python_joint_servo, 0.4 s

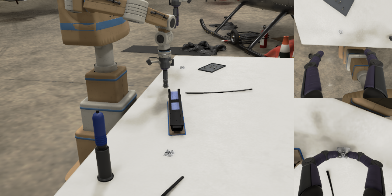R joints 84 14 -108 87 -70 -6 59, 381 -154 25, 0 0 -100, -24 97 0, 22, tips 0 -20 130, 0 19 130. L joints 130 33 -117 117 -68 27 -92, 353 230 257, 0 -6 -100, 11 -99 6, 112, tips 0 67 149, 0 -62 150. Torso joints 494. Base. Camera 761 -1589 558, -29 88 -37, 95 29 -6
right.servo_j([1.472, 0.253, -1.890, 1.526, -1.218, -0.107, 1.026])
right.gripper.move(0.022)
right.move_thumb(0.000, -0.020, 0.130)
right.move_index(0.000, 0.019, 0.130)
left.servo_j([2.272, 0.582, -2.039, 2.046, -1.195, 0.468, -1.603])
left.gripper.move(0.112)
left.move_thumb(0.000, 0.067, 0.149)
left.move_index(0.000, -0.062, 0.150)
torso.move(0.494)
base.move(0.000, 0.000, 0.000)

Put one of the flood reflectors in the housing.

right.servo_j([1.625, 0.263, -1.921, 1.638, -1.230, 0.006, 1.124])
right.gripper.move(0.020)
right.move_thumb(0.000, -0.019, 0.129)
right.move_index(0.000, 0.018, 0.129)
left.servo_j([2.092, 0.711, -1.948, 2.036, -1.032, 0.390, -1.088])
left.gripper.move(0.043)
left.move_thumb(0.000, 0.037, 0.150)
left.move_index(0.000, -0.020, 0.148)
torso.move(0.501)
